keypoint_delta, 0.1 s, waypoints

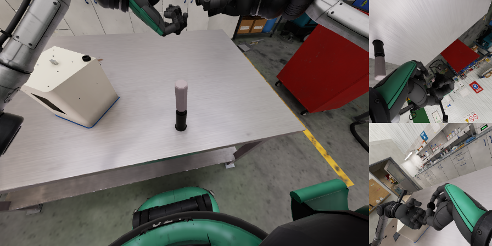R 30 93 412, -94 26 -21, -24 -8 97, 10, tips 18 29 106, 18 63 108, 7 45 65, -10 42 58, -21 41 53. L 14 98 408, 94 -25 21, -23 -96 -14, 20, tips 17 -23 107, 17 -72 107, 7 -44 74, -10 -40 66, -21 -39 59. Base. Camera 440, 4 85 53, 100 -5 0

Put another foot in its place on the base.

R500499500499500504501500495t500501499i500497499m500500500r500500500l500500500 L504499501499495500501504501t500500500i500500500m500500500r500500500l500499498 B500500500
